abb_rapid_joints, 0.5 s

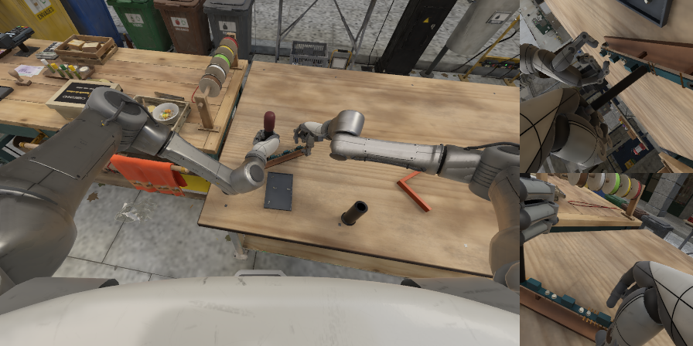R joints 46 52 -74 100 41 -34 55, 640 -156 37, -10 24 -97, 92 40 1, 21, tips 15 25 122, 17 77 123, 7 47 80, -11 43 71. L joints 70 26 -118 97 -27 -81 40, 645 4 129, 93 35 -10, -34 93 12, 0, tips 23 -69 112, 22 -45 69, 6 -43 69, -11 -40 64. Torso joints 757. Base. Head 0 58. Camera 124 -1 681, 53 0 -85, 0 -100 0
T_ROB_R: MoveAbsJ [46.0,52.1,-74.2,100.4,40.7,-33.7,55.4], vmax, fine, tool0;
T_ROB_R: g_MoveTo 20.6;
T_ROB_R: Set_thumb [15.5,25.0,122.3];
T_ROB_R: Set_index [17.2,76.6,123.4];
T_ROB_R: Set_middle [6.7,46.9,79.7];
T_ROB_R: Set_ring [-10.7,43.3,71.5];
T_ROB_L: MoveAbsJ [69.7,26.0,-117.8,97.3,-27.0,-81.1,40.0], vmax, fine, tool0;
T_ROB_L: g_MoveTo 0.0;
T_ROB_L: Set_thumb [23.5,-68.6,112.4];
T_ROB_L: Set_index [22.4,-44.8,68.7];
T_ROB_L: Set_middle [5.9,-43.2,69.1];
T_ROB_L: Set_ring [-11.1,-40.5,63.7];
Set_torso [757.3];
Set_base [0.0,0.0,0.0];
Set_head [0.0,58.1];

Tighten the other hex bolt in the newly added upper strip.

T_ROB_R: g_MoveTo 20.4;
T_ROB_R: Set_thumb [15.4,25.4,122.4];
T_ROB_R: Set_index [17.1,76.2,123.3];
T_ROB_R: Set_middle [6.7,46.9,79.8];
T_ROB_R: Set_ring [-10.7,43.0,70.9];
T_ROB_L: MoveAbsJ [69.8,26.0,-118.0,97.4,-27.3,-81.4,39.6], vmax, fine, tool0;
T_ROB_L: Set_thumb [24.4,-70.9,110.8];
T_ROB_L: Set_index [21.9,-45.4,67.2];
T_ROB_L: Set_middle [5.8,-47.4,67.7];
T_ROB_L: Set_ring [-11.3,-42.5,60.7];
Set_base [0.0,0.1,0.0];
